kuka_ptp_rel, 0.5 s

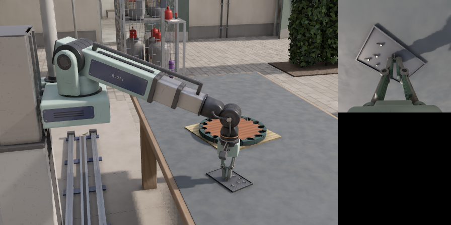R joints 28 73 66 66 -1 -73 93, 545 -272 24, -1 -1 -100, -86 51 0, 6. Torso joints 695. Base. Camera 83 -1375 728, 21 91 -37, 97 -22 -1

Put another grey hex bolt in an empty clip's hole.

PTP_REL {A1 0.11, A2 2.80, A3 -24.3, A4 -24.3, A5 19.47, A6 -1.98, A7 -4.21}
GRIP(0.3)
